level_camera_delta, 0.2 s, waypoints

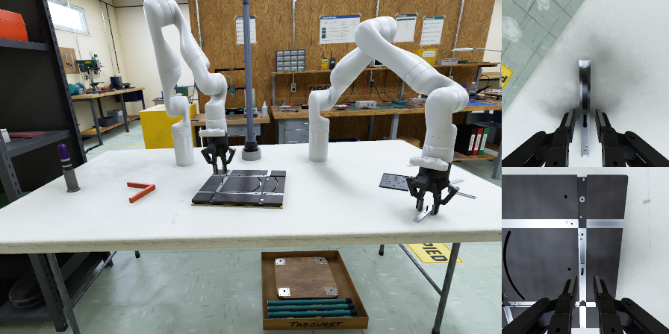R -133 347 1000, 0 100 0, -99 0 16, 24. L 514 406 748, 0 100 0, -64 0 77, 30. Camera 430, -1 33 94, 100 4 0

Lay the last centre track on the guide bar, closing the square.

R490460500499500500538 L500498500500500500479
